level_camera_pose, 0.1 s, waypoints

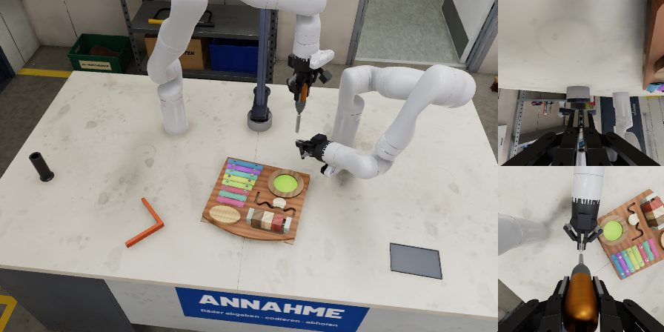R 170 801 1013, 2 100 -2, -73 0 -69, 34. L 190 1014 991, -56 43 71, -78 0 -62, 4. Camera 1103, 0 75 66, 100 0 0
R543700503502600498427500431034 L547754498444543571422500438004

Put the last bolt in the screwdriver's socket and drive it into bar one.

R544706502502600498427500431000 L547754498444543571422500438000
